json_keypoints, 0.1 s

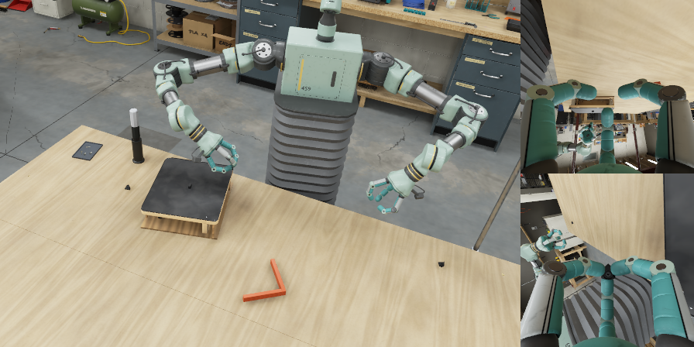R 434 -257 195, 15 79 -60, -71 -34 -62, 12, tips 0 -12 133, 13 7 133, -12 7 133. L 490 224 162, 8 -58 -81, 83 49 -27, 33, tips 0 25 133, 21 -12 132, -21 -12 133. Base. Camera 1699 -101 1162, -79 -4 -61, -11 99 8
{"right": {"points": [416.4, -351.8, 267.1, 445.3, -251.9, 205.2, 422.9, -262.4, 185.7], "thumb": [0.0, -12.4, 133.2], "index": [12.9, 6.8, 132.8], "middle": [-12.2, 7.4, 132.6]}, "left": {"points": [480.0, 293.7, 259.8, 511.8, 237.5, 155.2, 468.0, 211.4, 169.3], "thumb": [0.0, 24.5, 132.8], "index": [21.1, -11.9, 132.0], "middle": [-21.4, -12.0, 133.0]}, "base": [0.0, 0.0, 0.000]}

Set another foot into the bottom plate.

{"right": {"points": [397.9, -407.5, 269.1, 422.6, -321.1, 188.9, 412.2, -332.3, 176.1], "thumb": [0.0, -7.4, 130.2], "index": [4.3, 4.3, 127.8], "middle": [-4.2, 2.4, 127.4]}, "left": {"points": [503.1, 340.6, 243.9, 535.4, 296.2, 133.9, 486.2, 276.9, 140.2], "index": [22.2, -12.5, 132.0], "middle": [-22.0, -12.1, 132.8]}}
